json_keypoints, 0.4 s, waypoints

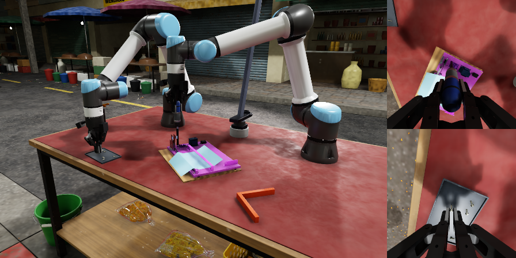R 621 -382 38, 0 0 -100, -96 -29 0, 6. L 371 -131 210, -1 0 -100, -100 6 1, 29. Camera 1262 600 482, -77 -55 -31, -58 81 0
{"right": {"points": [620.8, -381.8, 157.6, 633.5, -377.9, 37.6, 608.5, -385.4, 37.6]}, "left": {"points": [372.2, -130.4, 329.9, 346.5, -129.4, 210.1, 395.7, -132.4, 209.7]}}

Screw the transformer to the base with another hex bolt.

{"right": {"points": [620.5, -381.1, 150.7, 630.5, -377.9, 30.8, 611.1, -383.7, 30.7]}, "left": {"points": [370.7, -130.6, 326.9, 360.2, -130.9, 206.9, 380.1, -132.1, 206.9]}}
